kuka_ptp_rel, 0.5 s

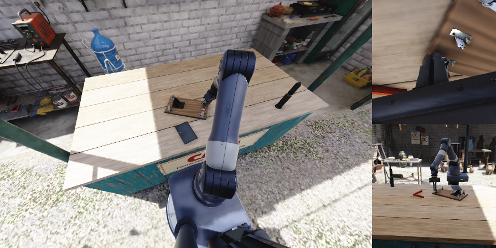R joints 28 54 76 16 39 -50, 579 -229 798, 27 5 -96, -19 98 0, 5. Torso joints 455. Base. Camera 10 130 1469, 54 -18 -82, -31 -95 0

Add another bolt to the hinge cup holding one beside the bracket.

PTP_REL {A1 0.02, A2 0.40, A3 -0.11, A4 0.10, A5 -0.28, A6 -0.15}
GRIP(0.0)
